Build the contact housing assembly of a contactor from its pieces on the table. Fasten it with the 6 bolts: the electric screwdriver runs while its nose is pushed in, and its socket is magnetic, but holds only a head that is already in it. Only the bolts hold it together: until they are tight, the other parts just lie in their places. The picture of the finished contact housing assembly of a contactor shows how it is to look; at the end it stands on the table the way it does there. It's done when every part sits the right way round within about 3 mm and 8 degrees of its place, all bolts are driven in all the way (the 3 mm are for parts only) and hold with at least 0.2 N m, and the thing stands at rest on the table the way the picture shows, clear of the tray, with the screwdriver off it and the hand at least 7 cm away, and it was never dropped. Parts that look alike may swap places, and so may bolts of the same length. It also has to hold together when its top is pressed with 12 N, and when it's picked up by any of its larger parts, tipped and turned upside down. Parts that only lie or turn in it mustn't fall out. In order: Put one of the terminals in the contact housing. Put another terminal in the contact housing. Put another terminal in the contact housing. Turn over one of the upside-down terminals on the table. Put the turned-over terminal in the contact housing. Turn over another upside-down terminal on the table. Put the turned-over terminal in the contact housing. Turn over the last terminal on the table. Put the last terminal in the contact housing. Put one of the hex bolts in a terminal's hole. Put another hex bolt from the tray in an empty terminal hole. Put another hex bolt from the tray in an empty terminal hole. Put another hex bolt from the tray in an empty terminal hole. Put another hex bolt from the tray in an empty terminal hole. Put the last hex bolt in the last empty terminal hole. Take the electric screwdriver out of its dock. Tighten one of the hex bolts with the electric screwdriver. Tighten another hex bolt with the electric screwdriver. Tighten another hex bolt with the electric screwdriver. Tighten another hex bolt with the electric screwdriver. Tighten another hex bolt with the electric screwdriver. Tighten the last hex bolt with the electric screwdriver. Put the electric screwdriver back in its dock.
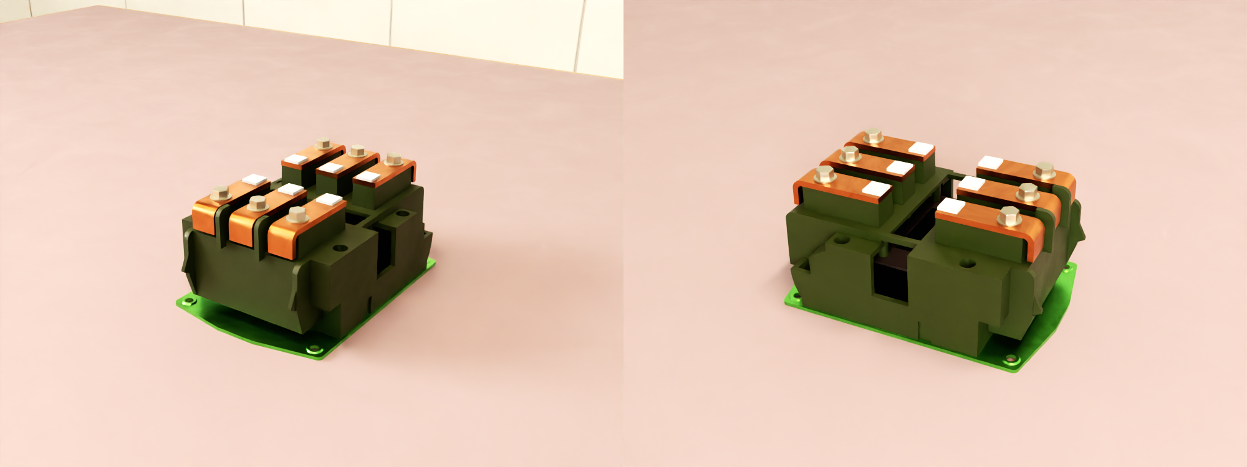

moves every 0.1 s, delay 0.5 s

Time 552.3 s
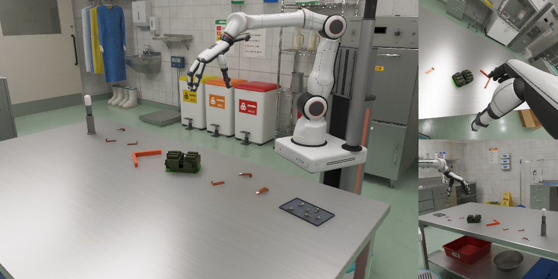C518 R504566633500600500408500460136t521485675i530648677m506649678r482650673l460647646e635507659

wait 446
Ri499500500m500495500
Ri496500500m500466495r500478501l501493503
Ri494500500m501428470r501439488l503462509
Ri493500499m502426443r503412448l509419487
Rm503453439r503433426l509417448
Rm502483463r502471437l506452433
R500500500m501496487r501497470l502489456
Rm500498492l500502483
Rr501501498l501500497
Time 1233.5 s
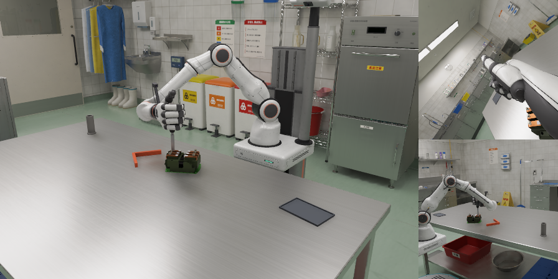C518 R486583598597491478478493403000t594635613i532567602m507567600r483563595l459565592e514537665

hold
hold
hold
hold
hold
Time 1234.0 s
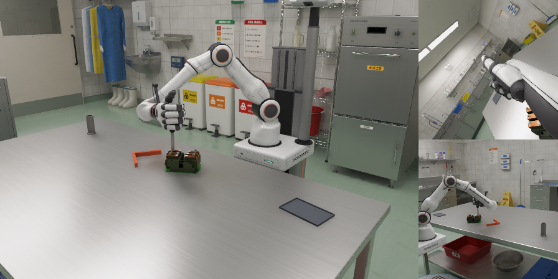C518 R486583598597491478478493403000t594635613i532567602m507567600r483563595l459565592e514537665

hold
hold
hold
hold
hold
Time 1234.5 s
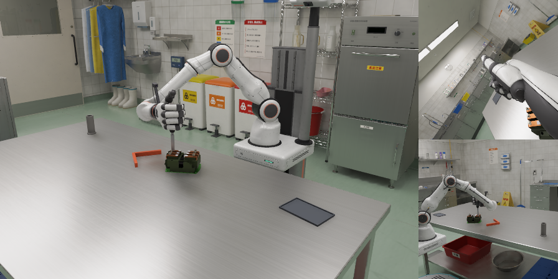C518 R486583598597491478478493403000t594635613i532567602m507567600r483563595l459565592e514537665

hold
hold
hold
hold
hold
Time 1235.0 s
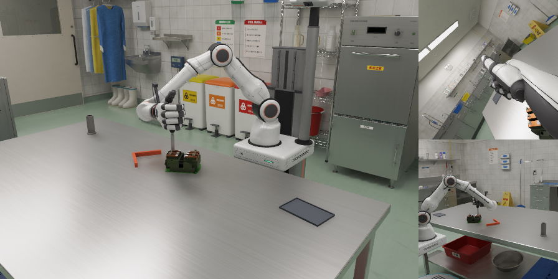C518 R486583598597491478478493403000t594635613i532567602m507567600r483563595l459565592e514537665

hold
hold
hold
hold
hold
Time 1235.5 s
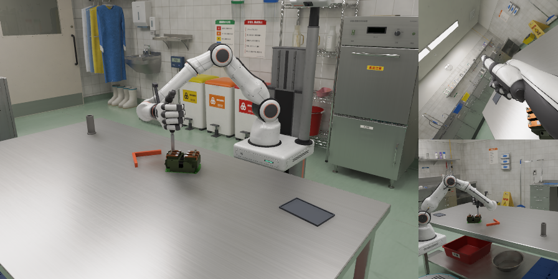C518 R486583598597491478478493403000t594635613i532567602m507567600r483563595l459565592e514537665

hold
hold
hold
R501501501
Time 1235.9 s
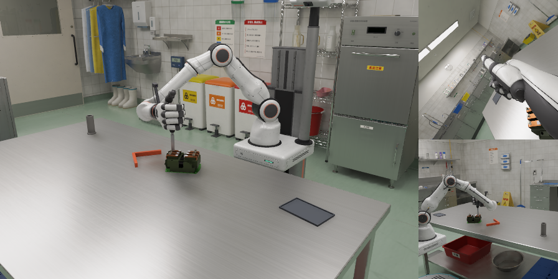C518 R486583598597491478478493403000t594635613i532567602m507567600r483563595l459565592e514537665

R501499501500500498500
R501497501500500499500
R501495501501500500500r500500497
R500491500
R500486498500501501500
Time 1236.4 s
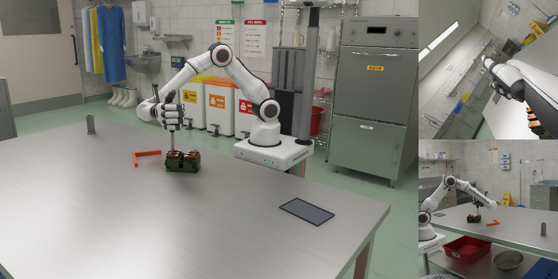C518 R486583598597491478478493403000t594635613i532567602m507567600r483563595l459565592e514537665

R499485494500502501500i500500497
R496488487501504501500l500500499
R494493484501504501500
R495497486500504501500
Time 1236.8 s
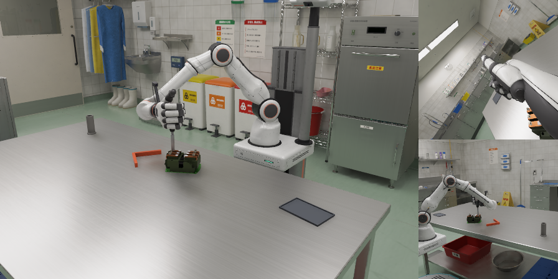C518 R486581598597491479478494403000t594635613i532567601m507567600r483563594l459565592e514536665

R497500490
R499501495500502501500
R501502498
hold
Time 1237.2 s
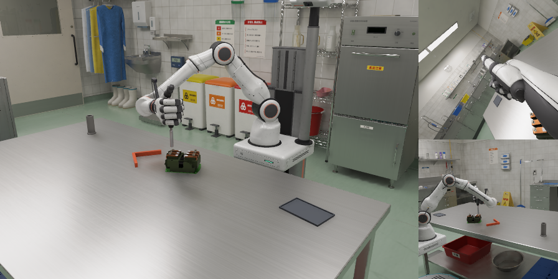C518 R484576594596491475475494403000t594635613i532567601m507567600r483563594l459565592e516535664

R501499500501501501500
hold
R501499501
hold
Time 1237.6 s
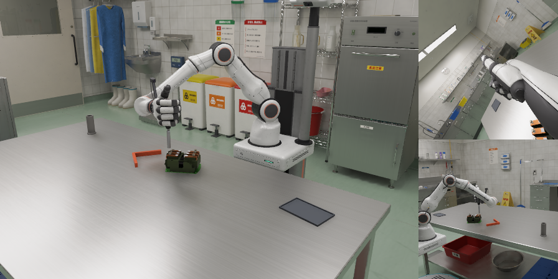C518 R483576590596491473472493404000t594635613i532567601m507567600r483563594l459565592e516535663

hold
hold
hold
hold
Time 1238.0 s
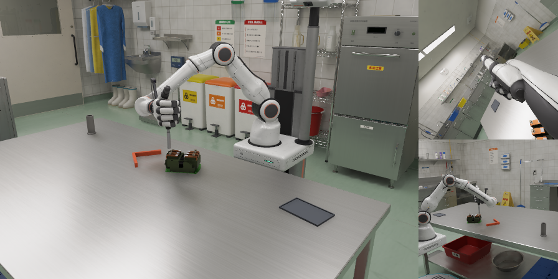C518 R483577590596491472471494404000t594635613i532567601m507567600r483563594l459565592e516535663

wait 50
R502499502500499501500
R504499503500498501500
R505500504499497501500
R505501505499496500500
R504502505500496501500
R503502503500497501500
hold
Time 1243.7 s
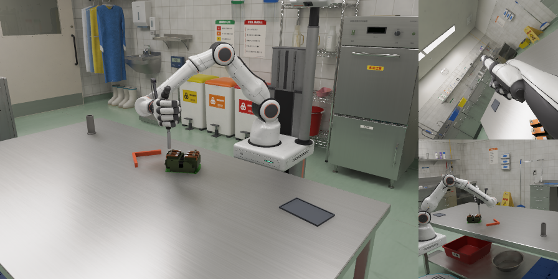C518 R483577590596491473472494404000t594635613i532567601m507567600r483563594l459565592e516535663

hold
hold
hold
hold
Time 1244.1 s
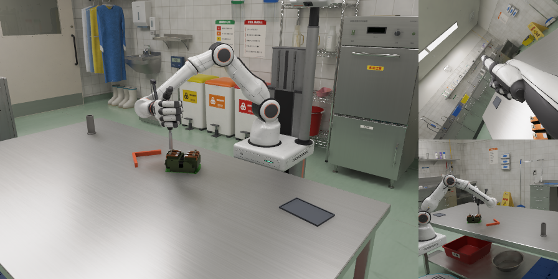C518 R485578592597491477476493403000t594635613i532567601m507567600r483563594l459565592e515536663

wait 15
R501499501
R501499502
hold
hold
hold
hold
hold
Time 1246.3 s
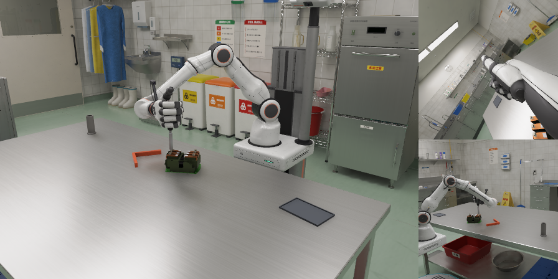C518 R485578592597491478477493403000t594635613i532567601m507567600r483563594l459565592e514536663

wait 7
R501500501
R501501501
R501502501
hold
hold
hold
hold
hold
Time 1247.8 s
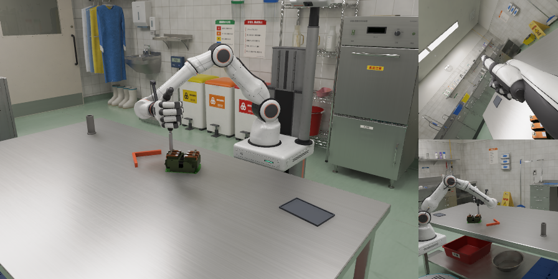C518 R485579593597491478477493403000t594635613i532567601m507567600r483563594l459565592e514537663

hold
hold
hold
hold
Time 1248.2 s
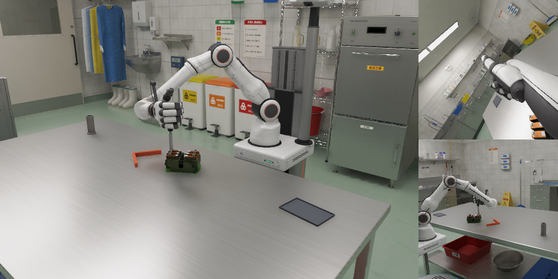C518 R485579593597491478477493403000t594635613i532567601m507567600r483563594l459565592e514537663

hold
R502499501
R502500501
R501500501
hold
hold
R501500500
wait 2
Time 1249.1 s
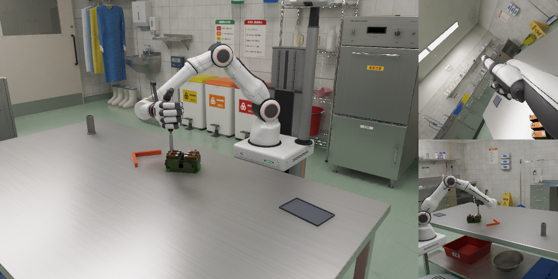C518 R485580593597491478477493403000t594635613i532567601m507567600r483563594l459565592e514537663

R501499500
R502498499
hold
R501499500
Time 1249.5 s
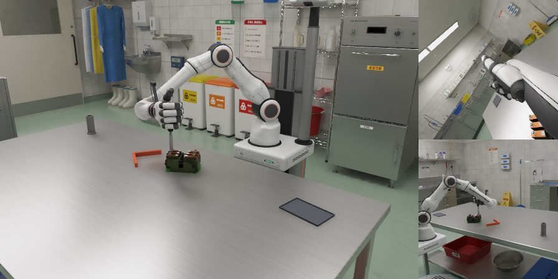C518 R485580593597491478477493403000t594635613i532567601m507567600r483563594l459565592e514537663

hold
hold
hold
hold
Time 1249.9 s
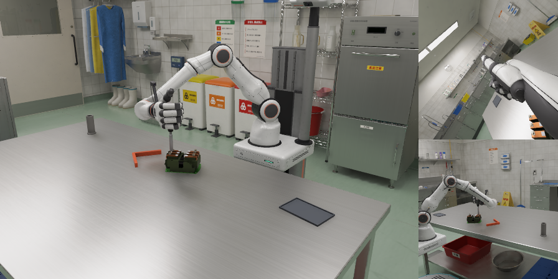C518 R485580592597491478477493403000t594635613i532567601m507567600r483563594l459565592e514537663

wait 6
R501498500
R501497500
hold
R501498500
hold
hold
hold
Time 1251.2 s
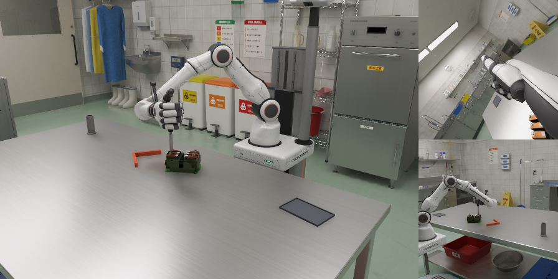C518 R485580592597491478477493403000t594635613i532567601m507567600r483563594l459565592e514537663

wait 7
R501500501
R501501501
R501501500
hold
hold
R501499501
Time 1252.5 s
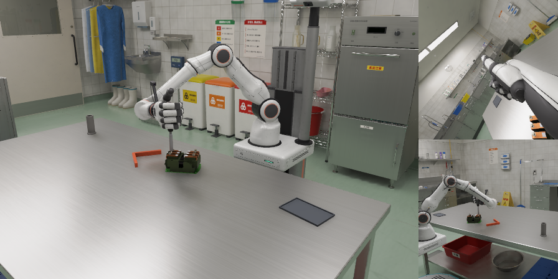C518 R485580592597491478477493403000t594635613i532567601m507567600r483563594l459565592e514537663

hold
hold
hold
hold
hold
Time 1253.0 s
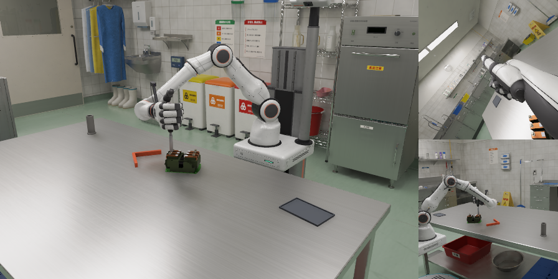C518 R485580592597491478477493403000t594635613i532567601m507567600r483563594l459565592e514537662

hold
R501499501500500500500
R501500501
R501501501500500499500
R502502500
R501503500
R501503501500500498500
R501503501
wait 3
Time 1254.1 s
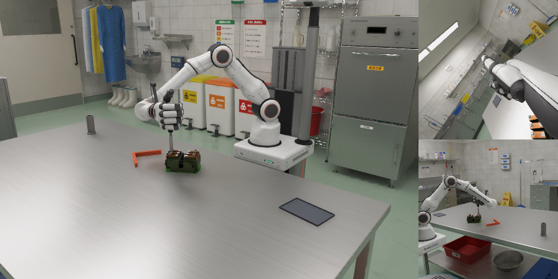C518 R485581592597491478477493403000t594635613i532567601m507567600r483563594l459565592e514537662

hold
R501503501
hold
hold
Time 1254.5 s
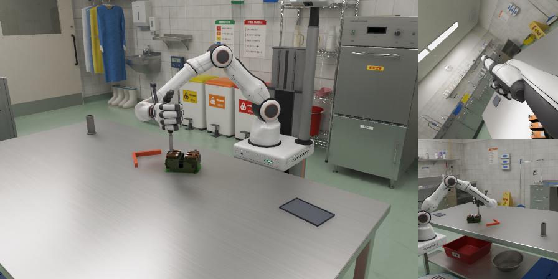C518 R485581592597491478477493403000t594635613i532567601m507567600r483563594l459565592e513537662

hold
R501503500
hold
hold
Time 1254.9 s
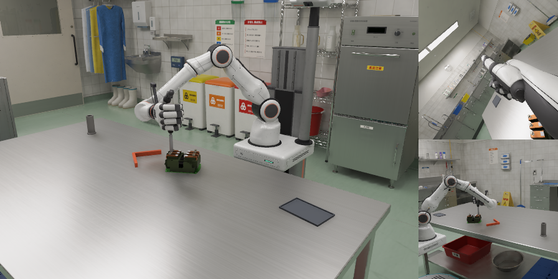C518 R485581592597491478477493403000t594635613i532567601m507567600r483563594l459565592e513537662

hold
R501503501
hold
hold
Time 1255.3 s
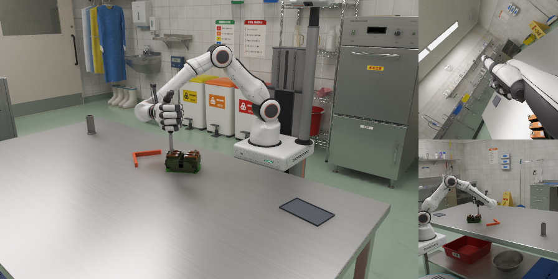C518 R485581592597491478477493403000t594635613i532567601m507567600r483563594l459565592e513538662

R501502500500500497500
R501503500
hold
hold
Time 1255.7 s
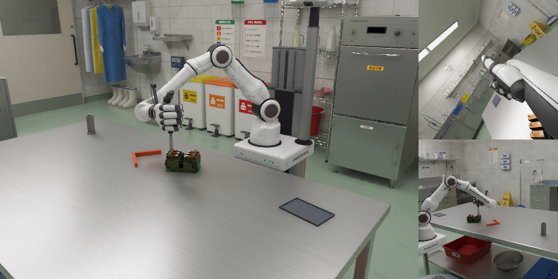C518 R485582592597491478477493403000t594635613i532567601m507567600r483563594l459565592e513538662

hold
hold
hold
R501503501
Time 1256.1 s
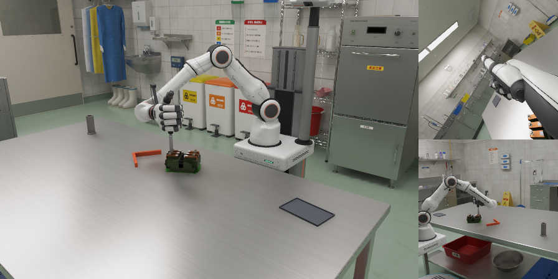C518 R485582592597491478477493403000t594635613i532567601m507567600r483563594l459565592e513538662

hold
hold
hold
R501503500i500500497l500500499
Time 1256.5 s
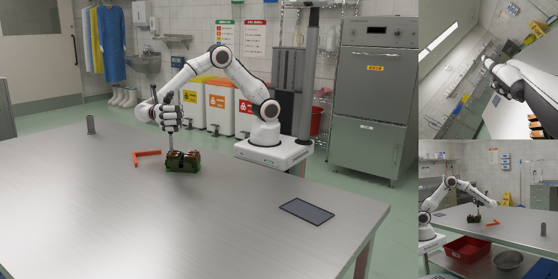C518 R485582592597491478477493403000t594635613i532567601m507567600r483563594l459565592e513538662

Rm500500497
hold
hold
hold
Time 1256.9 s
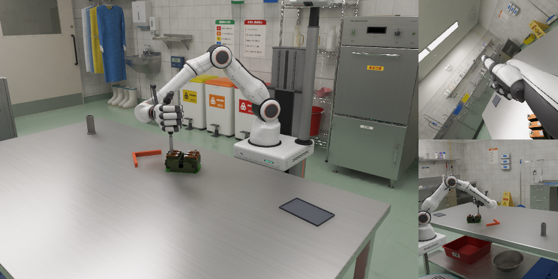C518 R485582592597490478478493403000t594635613i532567601m507566600r483562594l459564592e513538662

hold
hold
hold
R501501501
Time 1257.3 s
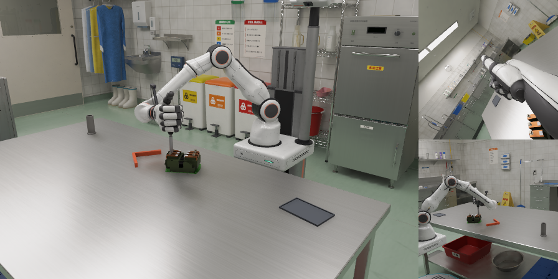C518 R485582592597490478477493403000t594635613i532566601m507566599r483562594l459564592e513538662

R501499501500500499500
R501496501
R501492501500500500500
R499488498500503501500
R498484494500506501500
R496486488500512501500
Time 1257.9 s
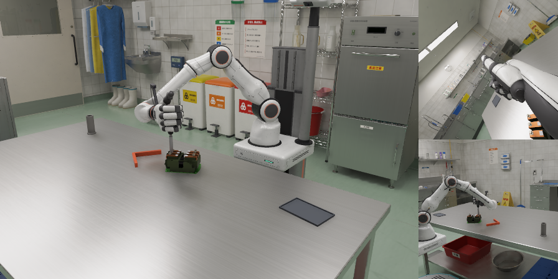C518 R485582592597491478477493403000t594635613i532566601m507566599r483562594l459564592e513538662

R494490481501519501500
R493493477501523501500
R493495476501524501500
R493498479501521500500
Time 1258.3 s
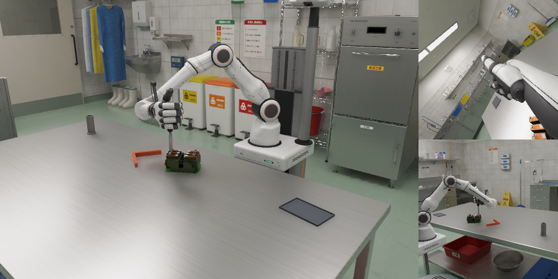C518 R484579591597491475475493403000t594635613i532566601m507566599r483562594l459564592e514537663

R495500485501517500500
R497503490501512501500
R499503494501508501500
R501502498
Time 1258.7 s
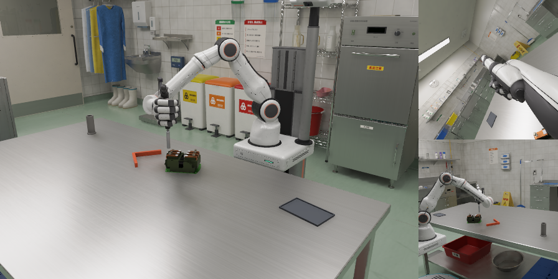C518 R480575580585491448447493415000t594635613i532566601m507566599r483562594l459564592e524529665

R501500500
hold
hold
hold
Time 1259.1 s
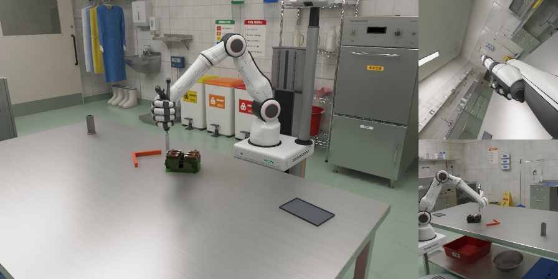C518 R477576574574490434433494426000t594635613i532566601m507566599r483562594l459564592e529526665

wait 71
R502499501
R503500502
R504500503
R504500503
R504500503
R503501502
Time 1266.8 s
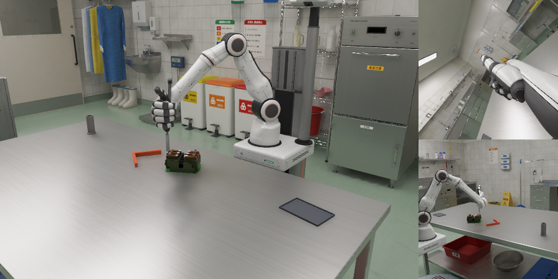C518 R477577573573491433432494427000t594635613i532566601m507566599r483562594l459564592e529525665

R502502502
hold
hold
hold
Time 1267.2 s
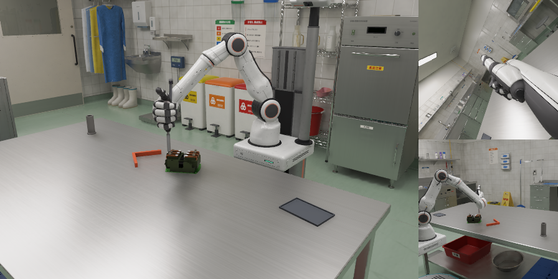C518 R479577574573491433432494427000t594635613i532566601m507566599r483562594l459564592e530525666

hold
hold
hold
hold
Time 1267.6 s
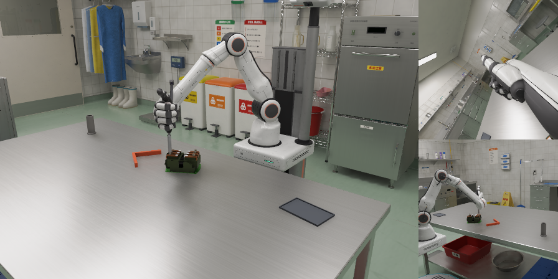C518 R479578575573490433432494427000t594635613i532566601m507566599r483562594l459564592e530525666

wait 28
R500498500
hold
hold
hold
hold
hold
hold
hold
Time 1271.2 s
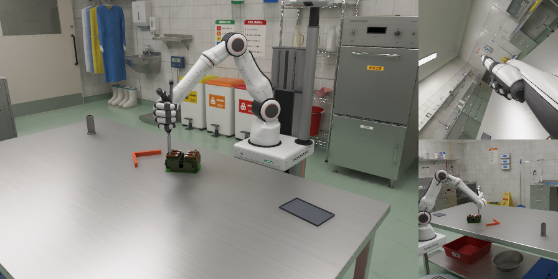C518 R479578575573491433432494427000t594635613i532566601m507566599r483562594l459564592e530525666

hold
hold
hold
R501499501
hold
R502500502
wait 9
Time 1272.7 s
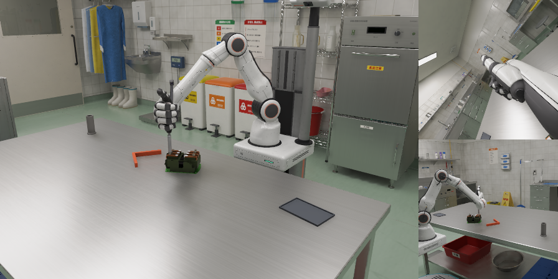C518 R479578575573491433432494427000t594635613i532566601m507566599r483562594l459564592e530525666

hold
hold
R500498500
hold
R501498500
R501498500
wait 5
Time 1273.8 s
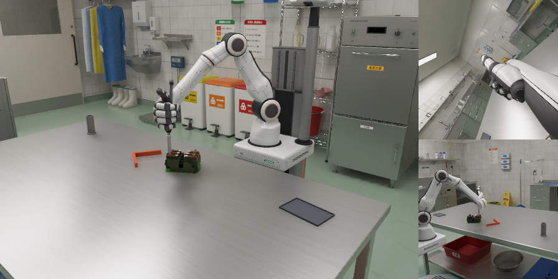C518 R479578575573491433432494427000t594635613i532566601m507566599r483562594l459564592e530525666

hold
hold
hold
hold
hold
R501498501
R501498502
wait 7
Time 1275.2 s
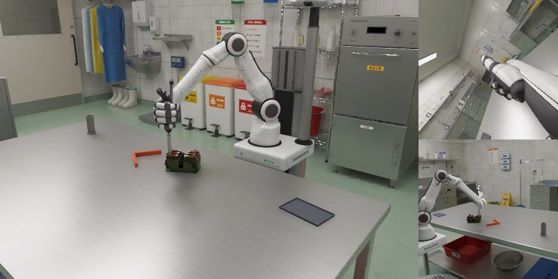C518 R479578575573491433432494427000t594635613i532566601m507566599r483562594l459564592e530525666

hold
hold
hold
hold
hold
R501501500e503505501
R501503500
R501502501
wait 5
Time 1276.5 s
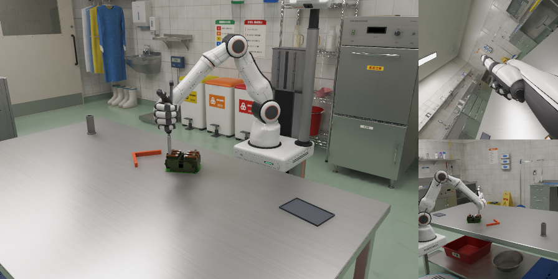C518 R479579575573491433432494427000t594635613i532566601m507566599r483562594l459564592e530527666

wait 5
R501500501
hold
hold
R501499500
hold
R501499501
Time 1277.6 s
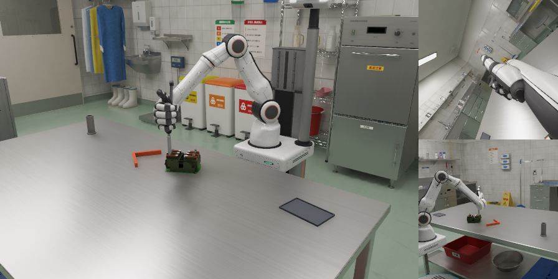C518 R479579575573491433432494427000t594635613i532566601m507566599r483562594l459564592e530527666

hold
hold
hold
hold
